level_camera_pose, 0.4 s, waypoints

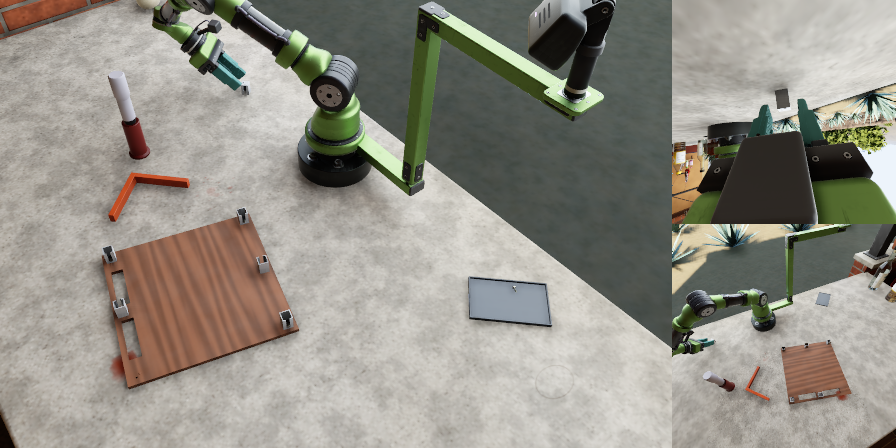R -255 930 1353, 70 71 -9, 12 0 99, 38. Camera 970, 0 74 68, 100 0 0
R436732588570571491512500599038

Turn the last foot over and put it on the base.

R438738588570571491512500599038
